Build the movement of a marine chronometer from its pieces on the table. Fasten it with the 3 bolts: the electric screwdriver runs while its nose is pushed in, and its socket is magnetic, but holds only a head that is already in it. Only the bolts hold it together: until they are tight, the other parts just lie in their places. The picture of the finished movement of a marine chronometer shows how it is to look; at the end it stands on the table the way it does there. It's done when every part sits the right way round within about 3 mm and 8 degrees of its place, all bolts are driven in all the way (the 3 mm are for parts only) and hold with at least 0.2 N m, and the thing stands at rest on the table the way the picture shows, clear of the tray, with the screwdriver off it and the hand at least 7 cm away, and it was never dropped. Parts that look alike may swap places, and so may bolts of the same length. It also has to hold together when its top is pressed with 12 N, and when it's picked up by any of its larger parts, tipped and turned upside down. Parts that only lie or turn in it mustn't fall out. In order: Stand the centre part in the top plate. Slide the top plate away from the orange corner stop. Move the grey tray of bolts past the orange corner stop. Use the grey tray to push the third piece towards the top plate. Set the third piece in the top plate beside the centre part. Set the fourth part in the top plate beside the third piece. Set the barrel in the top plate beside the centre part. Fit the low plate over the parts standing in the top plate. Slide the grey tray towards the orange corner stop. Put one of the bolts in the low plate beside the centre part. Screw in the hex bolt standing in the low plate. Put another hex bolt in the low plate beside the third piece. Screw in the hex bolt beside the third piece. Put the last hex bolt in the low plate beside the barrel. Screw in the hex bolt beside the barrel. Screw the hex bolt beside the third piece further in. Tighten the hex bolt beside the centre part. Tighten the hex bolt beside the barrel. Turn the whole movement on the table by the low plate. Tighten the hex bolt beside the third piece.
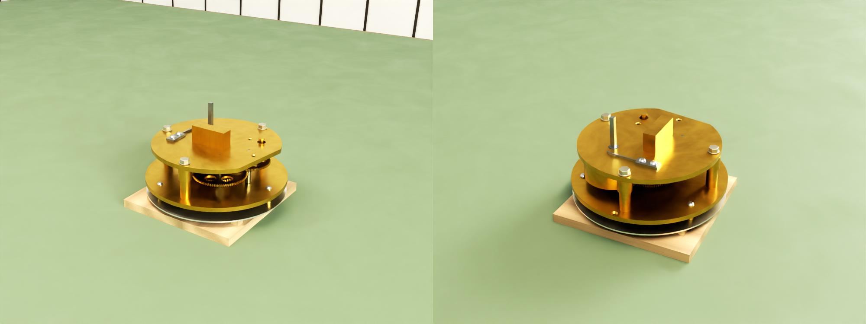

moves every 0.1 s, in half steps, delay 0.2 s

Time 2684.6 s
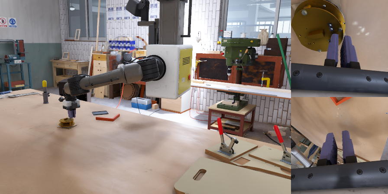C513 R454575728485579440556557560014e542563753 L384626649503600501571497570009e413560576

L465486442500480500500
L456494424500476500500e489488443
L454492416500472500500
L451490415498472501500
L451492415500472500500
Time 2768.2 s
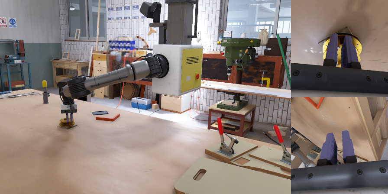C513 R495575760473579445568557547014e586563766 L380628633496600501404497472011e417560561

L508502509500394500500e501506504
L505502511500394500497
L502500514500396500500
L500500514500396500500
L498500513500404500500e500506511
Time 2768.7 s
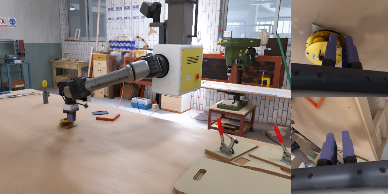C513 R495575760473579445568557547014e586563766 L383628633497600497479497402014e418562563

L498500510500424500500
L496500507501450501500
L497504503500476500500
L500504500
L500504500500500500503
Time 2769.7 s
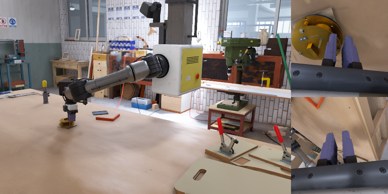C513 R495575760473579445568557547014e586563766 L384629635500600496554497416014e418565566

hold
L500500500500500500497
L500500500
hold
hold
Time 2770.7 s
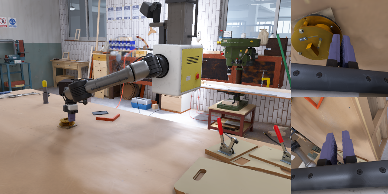C513 R495575760473579445568557547014e586563766 L384629635500600496554497416005e418565566

L503500492500584500500
L500498489500602500500e498484489
L499498487500608500500
L496498487500608500500
L495498489500608500500
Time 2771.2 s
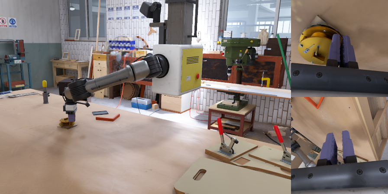C513 R495575759473579445568557547014e586563766 L383629634498600497508497400005e418563563

L492498488500608500500
L489498491500610500500e496486498
L488498493499610501500
L487498495499608501500
L486498497500608500500
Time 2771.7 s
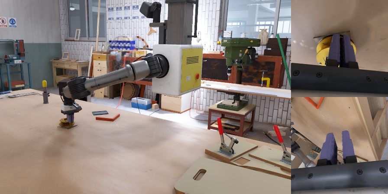C513 R495575760473579445568557547014e586563766 L380629633497600500415497448005e418560561

L486500500500610500500
L487500504501610501500e494490511
L487500507501608501500
L490498507500598500500
L493498507500578500500
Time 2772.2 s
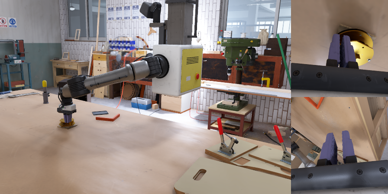C513 R495575760473579445568557547014e586563766 L379629635498600503410497544005e417559563

L494500505500552500514
L497500503501524501505
hold
hold
hold
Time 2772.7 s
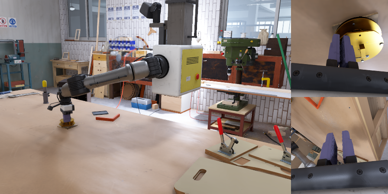C513 R495575760473579445568557547014e586563766 L378629636500600503450497587005e416559566

hold
hold
hold
L501498501
L501496501
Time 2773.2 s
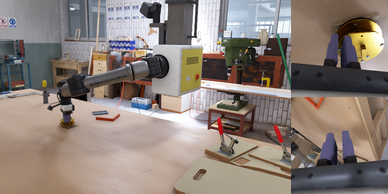C513 R495575760473579445568557547014e586563766 L378629636500600504451497587010e416559566

L501494501500500500507
hold
L500496500
hold
hold
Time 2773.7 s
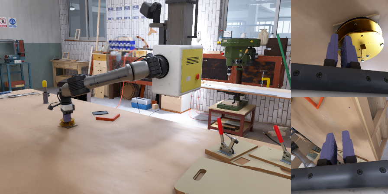C513 R495575760473579445568557547014e586563766 L379628637500600503450497587010e416558566

hold
hold
hold
hold
hold
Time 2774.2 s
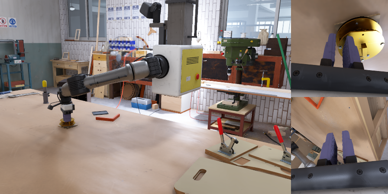C513 R495575760473579445568557547014e586563766 L379628637500600504451497587017e416558565

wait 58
L500500500500490500497
L499500501499470499500
L500500500499446499500
L504500496500418500500e502498496
L510502493499402501500
L513502493500396500497
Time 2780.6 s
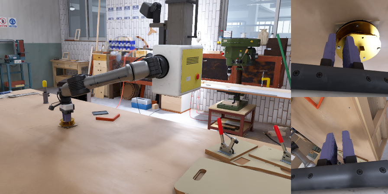C513 R495575760473579445568557547014e586563766 L378628637499600503433497574017e416559566

L514502498500396500500
L513498499500394500500e500502492
L513498502500394500500
L513498505500394500500
L511500506500394500500
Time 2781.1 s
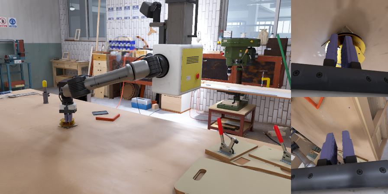C513 R495575760473579445568557547014e586563766 L379628635497600501401497490011e417559563

L510502510501396499503e501504504
L507502510501396499500
L505500511500394500500
L504500513500394500500
L501500516500394500503
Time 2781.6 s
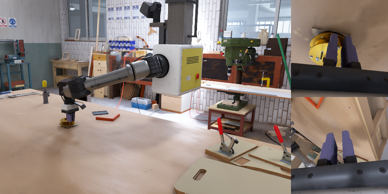C513 R495575760473579445568557547014e586563766 L381628634497600499443497418011e417561563

L498500513500404500497e498504513
L498500510500424500500
L497498506500450500500
L500504503500478500500
L501504501500494500497
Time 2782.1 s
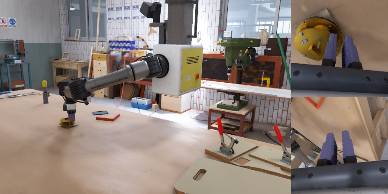C513 R495575760473579445568557547014e586563766 L383628636499600497536497407014e417563566

L500504500
hold
L500502500
L500502500500500500497
hold
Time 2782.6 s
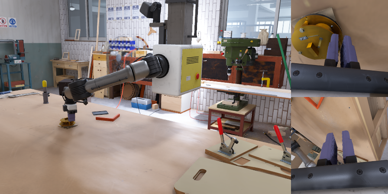C513 R495575760473579445568557547014e586563766 L383629636500600497546497411009e418564566

hold
hold
L500500500500510500500
L503500497500532500500
L503500494500558500500
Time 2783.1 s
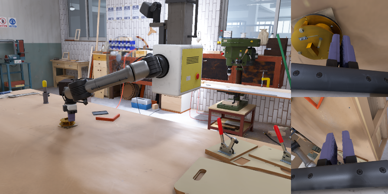C513 R495575760473579445568557547014e586563766 L383629636500600497546497411005e418564566

L502500490500586500500
L502500487500602500500e498486489
L499500487500608500500
L496500487500608500500
L495500489500610500500
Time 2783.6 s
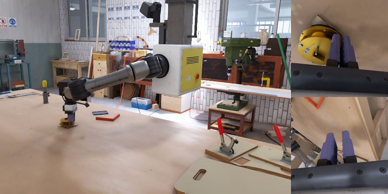C513 R495575760473579445568557547014e586563766 L382629634498600498488497401005e418562564

L490500490500610500500
L489500491499610501500e496488501
L487500495499610501500
L486500497500610500507
L486500500500608500500
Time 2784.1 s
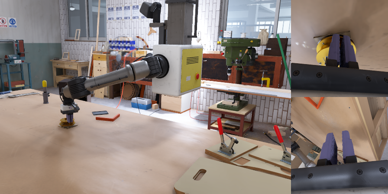C513 R495575760473579445568557547014e586563766 L380629634497600500415498448005e417560563

L487500501499608501500e495492510
L487500504499610501500
L490500507500610500500
L491502508500600500500
L494502508500578500500e498494513
